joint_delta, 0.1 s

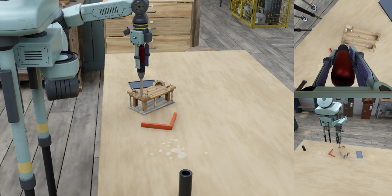R joints -107 111 71 110 63 99 -151, 515 305 243, 0 0 -100, 61 79 0, 35. Torso joints 617. Base. Camera 477 -1224 760, 4 91 -41, 100 -4 0

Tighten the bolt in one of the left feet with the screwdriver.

R501496508507507494498465 B500500500
